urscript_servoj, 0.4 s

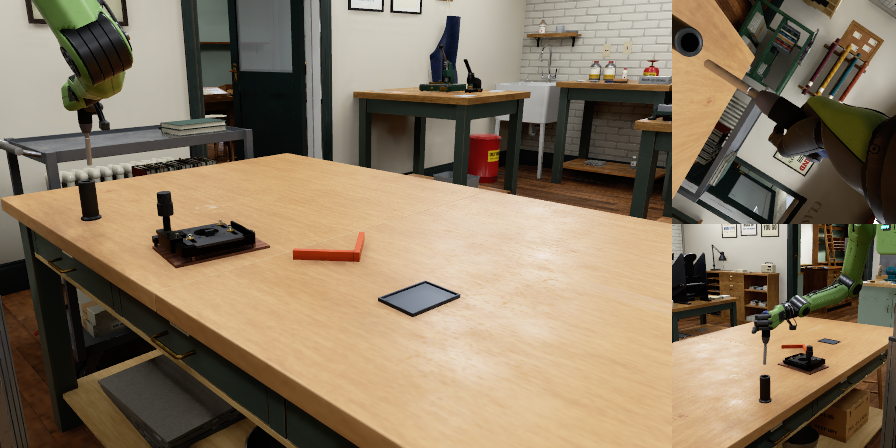R joints -22 26 105 -1 -65, 477 -311 279, 85 -51 -13, 50 86 -9, 0, tips 37 61 104, 20 33 72, 6 33 72, -9 29 68. Torso joints 908. Base. Camera -1041 -315 389, 89 -36 -29, -38 -92 -1
servoj([-0.3816, 0.4616, 1.8346, -0.0170, -1.1323])
rq_move(255)
set_thumb([0.037, 0.061, 0.104])
set_index([0.020, 0.033, 0.072])
set_middle([0.006, 0.033, 0.072])
set_ring([-0.009, 0.029, 0.068])
set_torso([0.908])
set_base([0.000, 0.000, 0.0000])

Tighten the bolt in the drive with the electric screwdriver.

servoj([-0.4021, 0.5547, 1.8071, -0.0150, -1.0300])
set_thumb([0.035, 0.065, 0.103])
set_index([0.019, 0.044, 0.056])
set_middle([0.006, 0.041, 0.051])
set_ring([-0.010, 0.039, 0.048])
set_base([-0.015, 0.001, -0.1461])
